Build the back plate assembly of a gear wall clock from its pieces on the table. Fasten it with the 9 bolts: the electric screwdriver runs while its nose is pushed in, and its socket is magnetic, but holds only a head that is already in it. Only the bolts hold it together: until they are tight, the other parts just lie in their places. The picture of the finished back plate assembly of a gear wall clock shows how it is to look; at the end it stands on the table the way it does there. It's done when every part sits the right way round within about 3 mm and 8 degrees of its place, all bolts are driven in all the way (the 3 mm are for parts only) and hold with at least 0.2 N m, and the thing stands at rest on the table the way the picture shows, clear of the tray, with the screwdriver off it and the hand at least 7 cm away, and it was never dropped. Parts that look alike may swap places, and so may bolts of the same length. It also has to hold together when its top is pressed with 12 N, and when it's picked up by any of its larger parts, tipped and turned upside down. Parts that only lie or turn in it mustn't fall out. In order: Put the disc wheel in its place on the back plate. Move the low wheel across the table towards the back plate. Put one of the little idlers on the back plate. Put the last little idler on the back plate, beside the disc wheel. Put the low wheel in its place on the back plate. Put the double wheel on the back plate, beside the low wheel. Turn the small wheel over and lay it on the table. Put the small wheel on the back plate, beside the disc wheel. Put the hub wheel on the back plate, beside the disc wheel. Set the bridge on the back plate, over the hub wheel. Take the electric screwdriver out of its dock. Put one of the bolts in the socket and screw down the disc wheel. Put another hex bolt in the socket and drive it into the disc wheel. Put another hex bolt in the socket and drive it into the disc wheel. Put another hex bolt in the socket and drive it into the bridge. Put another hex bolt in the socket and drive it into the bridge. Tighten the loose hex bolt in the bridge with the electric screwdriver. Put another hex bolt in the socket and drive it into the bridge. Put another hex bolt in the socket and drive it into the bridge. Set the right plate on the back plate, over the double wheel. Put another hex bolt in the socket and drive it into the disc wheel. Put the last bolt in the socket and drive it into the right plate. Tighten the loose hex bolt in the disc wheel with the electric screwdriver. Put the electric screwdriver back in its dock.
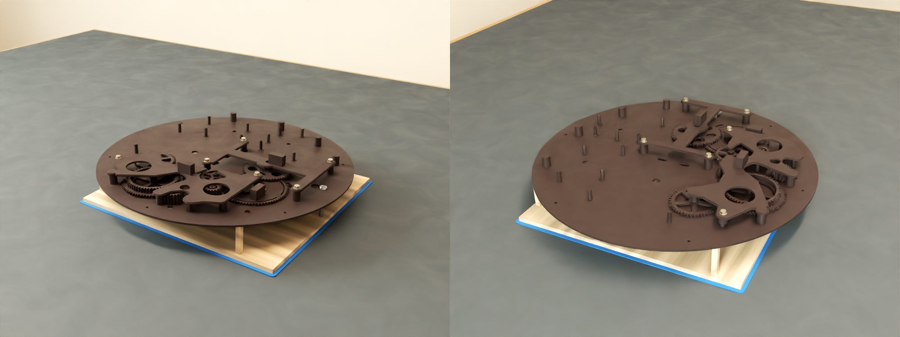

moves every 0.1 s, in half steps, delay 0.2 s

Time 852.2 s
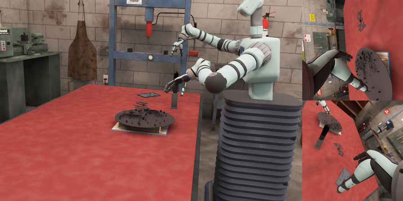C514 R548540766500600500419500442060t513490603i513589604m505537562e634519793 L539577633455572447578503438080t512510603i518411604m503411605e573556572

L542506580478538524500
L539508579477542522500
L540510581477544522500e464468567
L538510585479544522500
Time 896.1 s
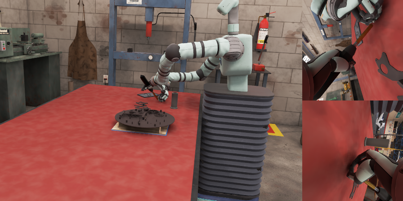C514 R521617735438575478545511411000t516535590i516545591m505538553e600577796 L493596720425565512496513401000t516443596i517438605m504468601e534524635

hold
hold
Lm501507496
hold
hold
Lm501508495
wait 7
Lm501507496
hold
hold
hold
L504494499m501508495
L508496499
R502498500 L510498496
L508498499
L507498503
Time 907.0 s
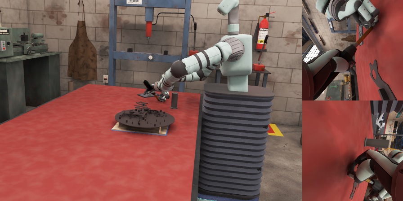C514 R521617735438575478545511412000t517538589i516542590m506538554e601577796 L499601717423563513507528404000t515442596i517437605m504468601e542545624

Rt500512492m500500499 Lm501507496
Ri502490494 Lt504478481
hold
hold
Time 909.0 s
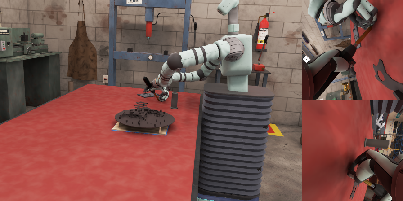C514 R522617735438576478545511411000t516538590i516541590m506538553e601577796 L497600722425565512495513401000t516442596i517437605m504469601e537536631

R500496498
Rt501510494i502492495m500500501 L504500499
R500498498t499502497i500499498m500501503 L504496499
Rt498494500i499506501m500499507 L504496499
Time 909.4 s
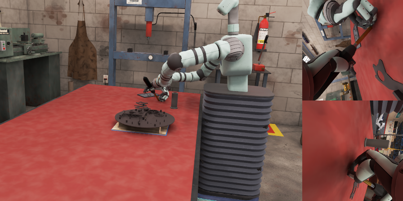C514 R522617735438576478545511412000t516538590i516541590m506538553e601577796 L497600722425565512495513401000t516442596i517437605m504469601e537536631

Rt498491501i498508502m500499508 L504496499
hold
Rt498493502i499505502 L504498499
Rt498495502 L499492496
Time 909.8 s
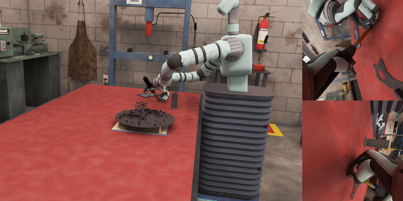C514 R522618735438576478545511412000t516533589i516547591m506537561e601577796 L497599722425565512496513401000t516442596i517437605m504469600e537536631

Rt498495502 L495484493
Rt498496502i499502501 L490480489
Rt500499500i500502501 L488476488
Rt500501500 L486476486
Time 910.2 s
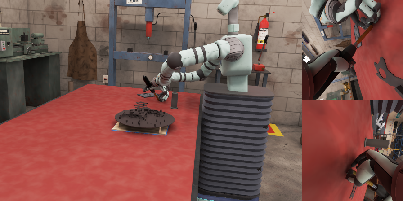C514 R522617735438575478545511412003t514528591i515550591m506537562e601577796 L495597721425565512495513401000t516442596i517437605m504469600e537534630

Rt501502499 L486478488
L486478490
L488482490
Ri499502501 L493488493
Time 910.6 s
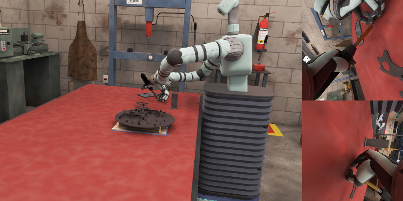C514 R521617735438575478545511412002t515529591i515550592m506537562e601577796 L492593718425565512495513401000t516442596i517437605m504469600e536530628

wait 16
Lm501505497
hold
hold
hold
hold
hold
hold
hold
Ri500501501
hold
hold
hold
hold
hold
hold
hold
Ri499501501
hold
hold
hold
hold
hold
hold
hold
hold
hold
Lt503478481
hold
hold
hold
L500490498
Ri500502501 L495474493
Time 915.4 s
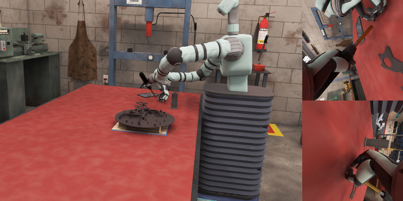C514 R522617735438575478545511412001t515529590i515550592m506537562e601577796 L491592718425565512495513401000t516442595i517437605m504469601e536529627

L492456487
L492434487496498503500
L493416485491498508500e496418499
R502498500i499502501 L496406476488498512500
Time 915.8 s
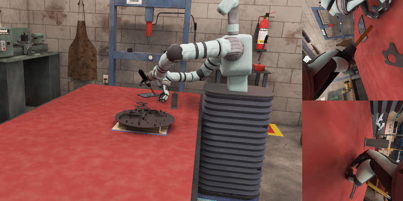C514 R521617735438575478545511412001t515529590i515550592m506537562e601577796 L488583716424564511496512401000t516442595i517437605m504469601e536521625

L495406460488496514500e509408482
L491426437486496514500
L489450419486496512500
L489466413486496512500
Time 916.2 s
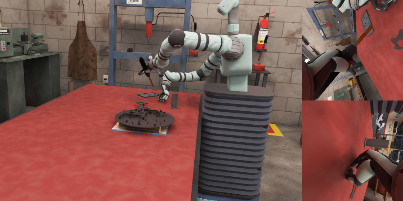C514 R522617735438575478545511412002t515529590i515550592m506537562e601577796 L487565707417556504497502400000t516442595i517437605m504469601e538503620

L492474414486496514500
Ri500501500 L494476414486496514500
L496476414486496514500e535478452
L495478412484496515500
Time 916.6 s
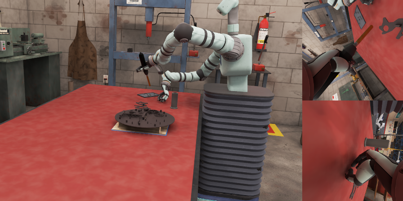C514 R522617735438575478545511412001t515529590i515550592m506537562e601577796 L484559688412546497499492400000t516442595i517437605m504469601e545497607

L493478410484496515500
Ri500500501 L493480410486496514500
L494480414488496512500t503478482
L495482420488496512500
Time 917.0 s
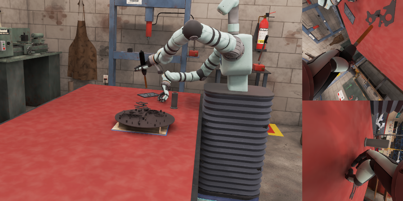C514 R522617735438575478545511412002t515529590i515551592m506537562e601577796 L482554668407535490503481402000t516442595i517437605m504469601e554494595

Ri500499500 L498484429490496512500
L498484440489496510500
L498486450491496508500
L497488460493498507500
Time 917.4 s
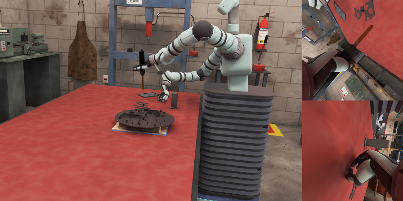C514 R522617735438576478545511412001t515529590i515550592m506537562e601577796 L481551651404526485508473404000t515442596i517437605m504469601e563494587

L501492469495498507500
L500492478497498505500e508496497
L501492484496498503500
hold
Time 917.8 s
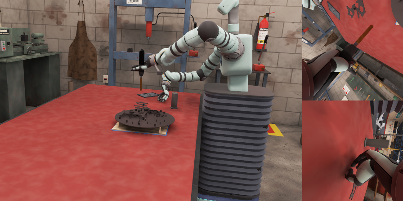C514 R522617734438576478545511412001t515529590i515550592m506537562e601577796 L480550643403520483511470405000t515442596i517437605m504469601e567494584

Ri500501500
L502496502
hold
hold
Lt503477480
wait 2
Lt503478481
hold
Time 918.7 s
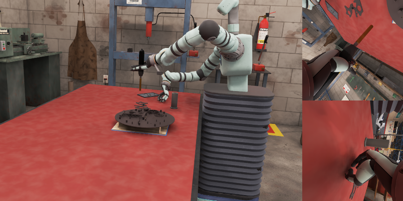C514 R521617735438576478545511412001t515529590i515550591m506537562e601577796 L480549642403519482511469406000t515442596i517437605m504469601e568494583

R500488502503500491500
R498480500507502479500
R496478499511502466500
R493480497515502455500
R491482497518502450500
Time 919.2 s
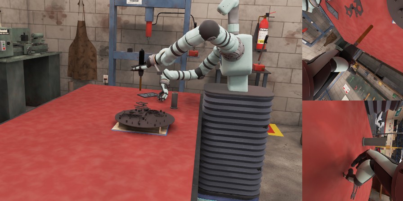C514 R521615734450585482546508412002t515529590i515550592m506537562e593572797 L480549642403519482511469406000t515442596i517437605m504469601e568494583

R489484496518502450500
R487486494518504450500
R489486494516504451500
R493488497509502468500
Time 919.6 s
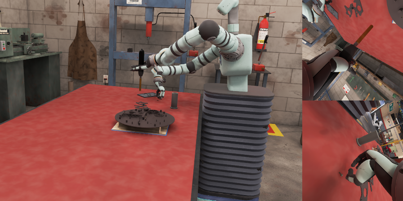C514 R519613734486599496546503411002t515529590i515550592m506537562e576561789 L480549642403519482511469406000t515442596i517437605m504469601e568494583

hold
R504496501502500500500
hold
hold
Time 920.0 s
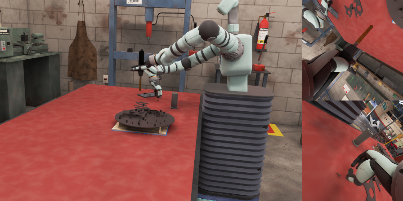C514 R519612733500600500545500411002t515529590i515550592m506537562e570557784 L480549642403519482511469406000t515442596i517437605m504469601e568494583

hold
hold
hold
hold
hold
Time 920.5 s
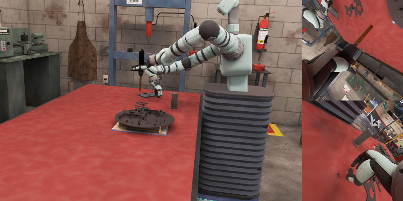C514 R519612733500600501545500411002t515529590i515550592m506537562e570557784 L480549642403519482511469406000t515442596i517437605m504469601e568494583

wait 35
R501496504
R497496519498502500500
R495496529498506500500
R497504529500508502500
R498510523500508502500
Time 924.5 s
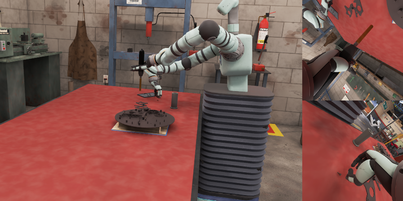C514 R518612736500600500544500410002t515529590i515550592m506537562e571557786 L480549642403519482511469406000t515442596i517437605m504469601e568494583

R500506512
hold
hold
hold
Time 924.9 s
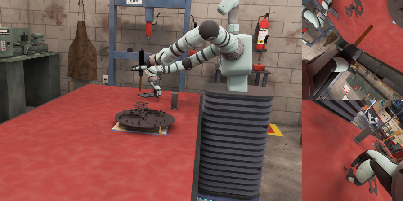C514 R517614739499600500540500408002t515529590i515550592m506537562e571557787 L480549642403519482511469406000t515442596i517437605m504469601e568494583

hold
hold
Lt504478481
hold
hold
hold
Lt503478481
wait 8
R507504503500508500500
R511510504500514500500
R511510506500514500500
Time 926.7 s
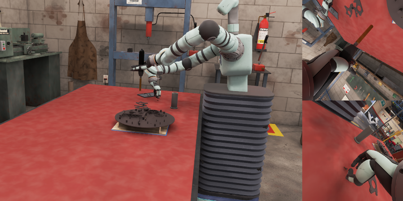C514 R517614739499600500538500408002t515529590i515550592m506537562e572558787 L480549642403519482511469406000t516442596i517437605m504469601e568494583

R509512505500512500500
R506512501500508500500
R504508499
R502504500
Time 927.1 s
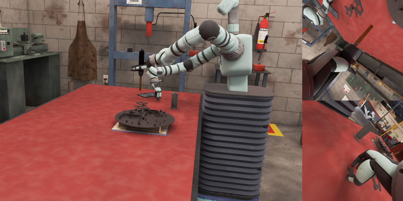C514 R519617740500600500530500405002t515529590i515550592m506537562e575560789 L480549642403519482511469406000t516442596i517437605m504469601e568494583

R502502502
hold
hold
Rt500501500i500498500
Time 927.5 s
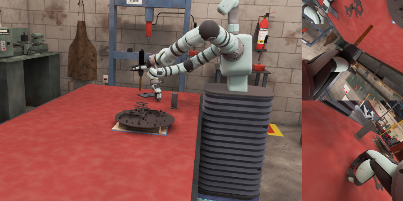C514 R519619740500600500530500404001t515529590i515550591m506537562e575561789 L480549642403519482511469406000t516442596i517437605m504469601e568494583

Rt500502499i500498499
R502498500t500504498i500496498m500500498
Rt500505498i501495498m500500497
R502498502t501505498i501496498
Rt500504499i500497499m500500497
Ri500497499
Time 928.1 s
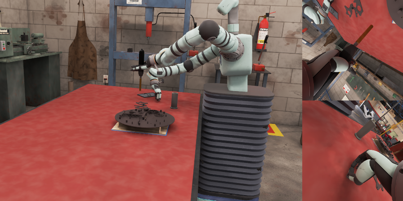C514 R519619740500600500530500404000t515534588i516546590m506537559e575561788 L480549642403519482511469406000t516442596i517437605m504469601e568494583

Rt500503499m500500497
Ri500496499
Rm500500497
Rt500504499i501496498
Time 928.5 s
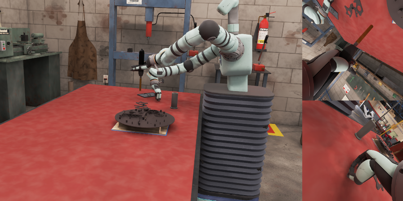C514 R519619740500600500530500404000t515534589i516546590m506537556e575561788 L480549642403519482511469406000t516442596i517437605m504469601e568494583

Ri501496498m500500498
Rm500501498
hold
hold
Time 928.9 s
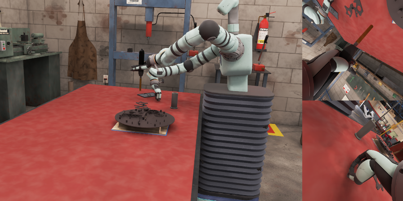C514 R519619740500600500530500404000t515535589i516545591m506537553e575561788 L480549642403519482511469406000t516442596i517437605m504469601e568494583

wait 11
R502494502i501495497 L506494513
R502490500 L509492529502502498500
R504486499499498506500 L508500545505502493500
R504484501498496514500 L505512556508502488500
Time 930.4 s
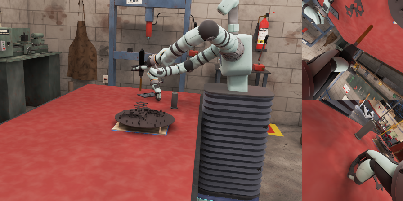C514 R519618740500600500530500405000t515535589i516545591m506538553e575560789 L481549645403520483511470405000t516442596i517437605m504469601e567493584

R507484503496494523500 L507520566512502486500
R508486501494492527500 L508526572513504484500
R508490499495492529500t501504498 L509530576513504482500
R508492497495490529500 L507532576515504481500e451514547
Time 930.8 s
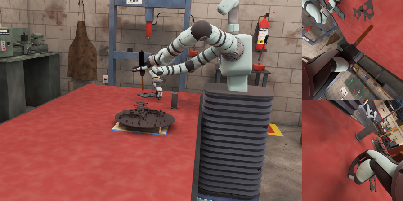C514 R519615740484599498534503406000t515535590i517545591m506538553e580562794 L481555659406530487506476403000t516442596i517437605m504469601e558495591

R507492495495490529500 L509532578515504481500
R509494492493492530500 L511532577515506481500
R511498492491492530500 L509534580515506483500
R509498492491490530500 L508534584515504483500e459530556
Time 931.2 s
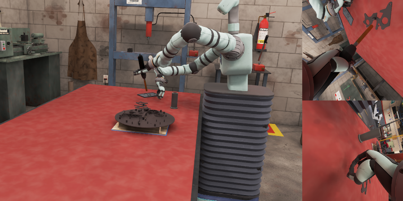C514 R520614738463592492539507408000t515535590i517545591m506538553e588566797 L483563676411544493501487401000t516442596i517437605m504469601e548499601

R509502494491490530500 L510538584515504481500
R507504495490492528500 L510540582515506481500
R505502495492494524500 L511538577515504481500
R507504495493494517500 L512538575513504482500
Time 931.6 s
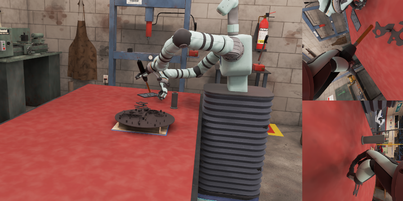C514 R520614736444581482543510410000t515534590i517545591m506538553e596573799 L484573695417556502497498400000t516442596i517437605m504469601e540507613

R506504497496496511500 L513538569513504484500
R504506499 L514542562514504486500
R502506500 L517544554512504488500
R502506498 L519542543509504490500
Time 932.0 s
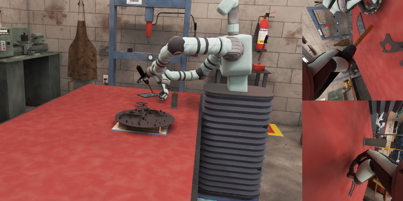C514 R521616736438575478545511411000t515534590i517545591m506538553e600576798 L487584711425566509495509400000t516442596i517437605m504469601e536518623

R502504498 L522536533505502495500e499540529
L524530524
R502500500 L523524516
L518518513
